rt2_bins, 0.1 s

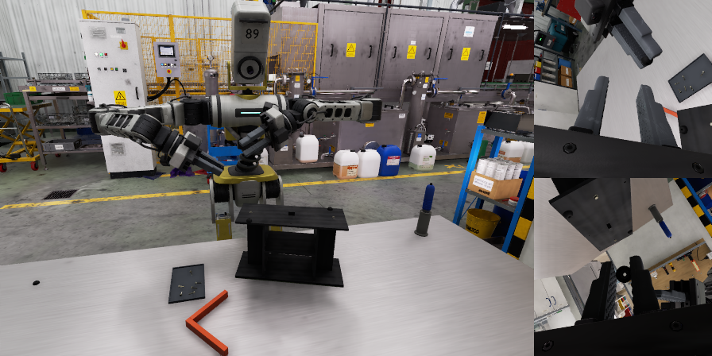R 437 -149 328, 7 84 -54, -92 27 30, 16. L 446 -71 387, 21 -88 -43, -42 32 -85, 30. Base. Camera 1197 -186 570, -92 21 -34, 22 97 1

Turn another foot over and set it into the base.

0 130 132 137 139 136 126 228 128 128 128 128 128 128 186 128 128 128
